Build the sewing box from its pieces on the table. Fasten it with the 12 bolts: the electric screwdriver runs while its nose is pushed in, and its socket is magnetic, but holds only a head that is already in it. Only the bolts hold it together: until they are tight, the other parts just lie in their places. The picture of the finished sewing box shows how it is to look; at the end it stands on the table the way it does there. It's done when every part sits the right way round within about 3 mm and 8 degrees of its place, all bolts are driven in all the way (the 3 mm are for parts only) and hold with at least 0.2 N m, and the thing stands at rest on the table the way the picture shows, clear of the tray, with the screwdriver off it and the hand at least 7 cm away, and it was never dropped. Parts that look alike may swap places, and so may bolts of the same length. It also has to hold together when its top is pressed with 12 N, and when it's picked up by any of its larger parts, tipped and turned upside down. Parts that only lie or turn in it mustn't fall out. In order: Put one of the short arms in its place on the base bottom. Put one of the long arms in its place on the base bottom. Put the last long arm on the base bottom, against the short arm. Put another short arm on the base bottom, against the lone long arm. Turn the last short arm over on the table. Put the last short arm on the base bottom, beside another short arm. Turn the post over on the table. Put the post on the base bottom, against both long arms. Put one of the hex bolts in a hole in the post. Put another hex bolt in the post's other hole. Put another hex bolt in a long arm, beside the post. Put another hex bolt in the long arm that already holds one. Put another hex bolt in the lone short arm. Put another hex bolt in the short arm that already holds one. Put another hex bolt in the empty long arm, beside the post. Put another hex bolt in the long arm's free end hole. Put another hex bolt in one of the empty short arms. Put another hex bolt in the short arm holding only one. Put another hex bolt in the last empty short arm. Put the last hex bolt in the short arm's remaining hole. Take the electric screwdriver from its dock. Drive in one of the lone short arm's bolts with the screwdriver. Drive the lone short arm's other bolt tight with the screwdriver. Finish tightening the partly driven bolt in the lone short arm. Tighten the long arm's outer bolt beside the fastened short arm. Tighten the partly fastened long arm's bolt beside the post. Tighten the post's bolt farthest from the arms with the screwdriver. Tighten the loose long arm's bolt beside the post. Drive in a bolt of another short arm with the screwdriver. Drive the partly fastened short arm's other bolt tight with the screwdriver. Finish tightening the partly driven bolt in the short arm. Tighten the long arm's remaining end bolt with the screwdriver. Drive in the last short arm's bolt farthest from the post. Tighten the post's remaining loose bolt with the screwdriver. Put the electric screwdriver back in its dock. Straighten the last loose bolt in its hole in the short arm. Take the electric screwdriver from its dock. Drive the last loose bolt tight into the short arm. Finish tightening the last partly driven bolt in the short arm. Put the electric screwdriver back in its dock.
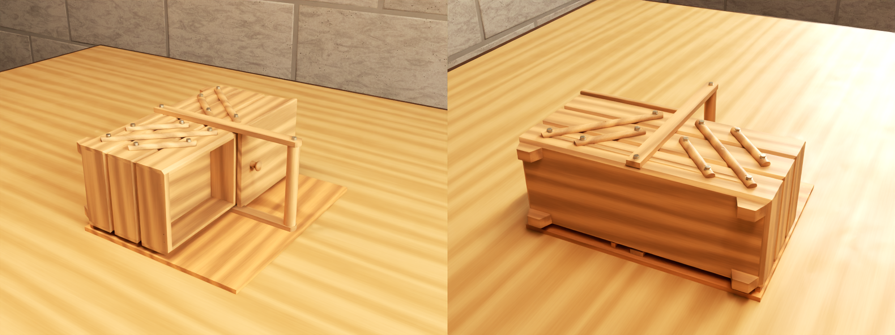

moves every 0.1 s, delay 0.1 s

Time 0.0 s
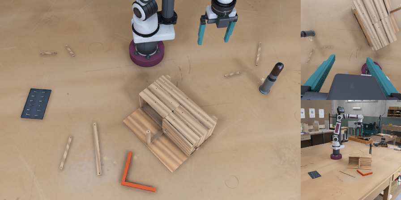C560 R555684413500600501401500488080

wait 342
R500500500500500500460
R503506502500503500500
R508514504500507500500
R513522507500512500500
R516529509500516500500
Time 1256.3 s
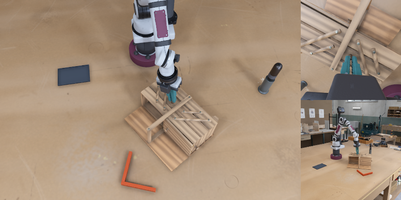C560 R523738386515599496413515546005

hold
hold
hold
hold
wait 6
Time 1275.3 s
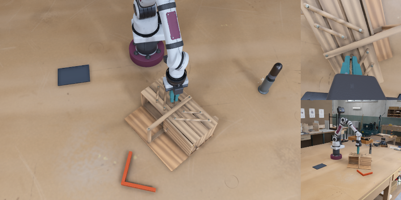C560 R524737386501600500403501476005

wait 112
R499500499
hold
R500500500
hold
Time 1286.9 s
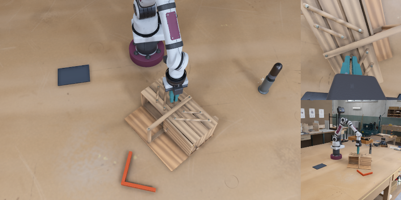C560 R523737385501600501403501476005

hold
hold
hold
hold
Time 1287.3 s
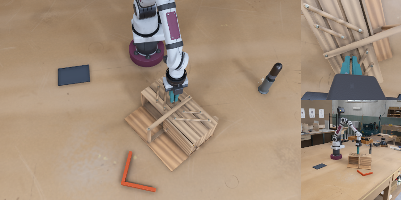C560 R523737385501600500403501476005

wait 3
R500501500
R500502500
R500502500
R500502500
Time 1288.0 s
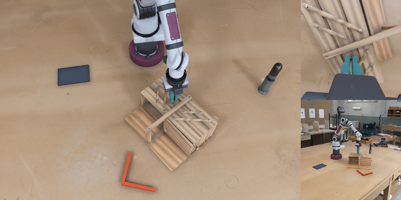C560 R523737385501600500403501476005

hold
hold
hold
hold
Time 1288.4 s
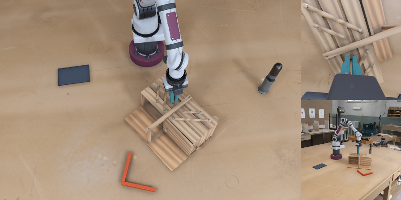C560 R523737385501600500403501476005

hold
hold
hold
hold
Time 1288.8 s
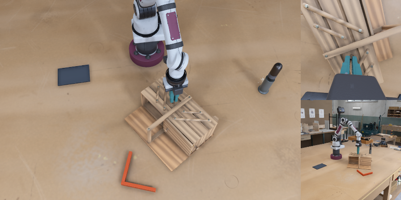C560 R523737385501600500403501476005

hold
hold
hold
hold
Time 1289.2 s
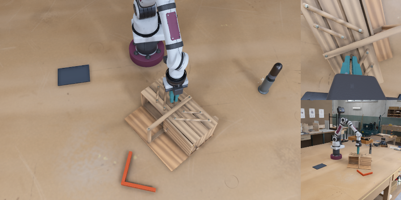C560 R523737385501600500403501476005

hold
hold
hold
hold
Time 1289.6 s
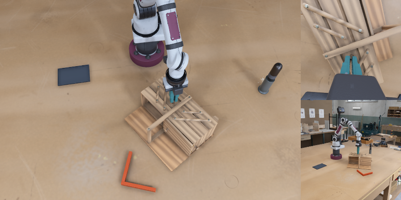C560 R523737385501600500403501476005

hold
hold
hold
hold
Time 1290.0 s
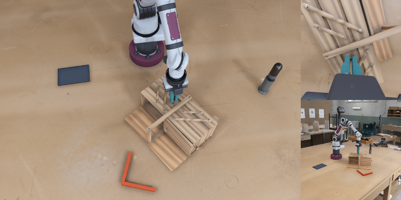C560 R523737385501600500403501476005

hold
hold
hold
hold
